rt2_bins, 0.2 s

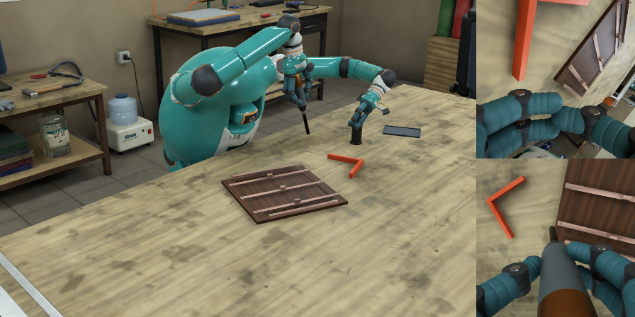R 464 -57 293, 8 21 -97, -12 -97 -22, 20, tips 0 -18 145, 12 17 147, -12 20 147. L 474 225 124, -4 -80 -59, 39 -56 73, 0, tips 0 6 129, 12 -3 130, -12 -4 131. Base. Camera 1508 -1330 813, -66 63 -41, 69 72 -1

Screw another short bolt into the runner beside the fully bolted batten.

0 134 109 125 124 129 128 245 128 128 128 128 128 128 128 128 128 130 147 127 144 163 161 255 128 128 128 128 128 128 128 128 128 128 128 128
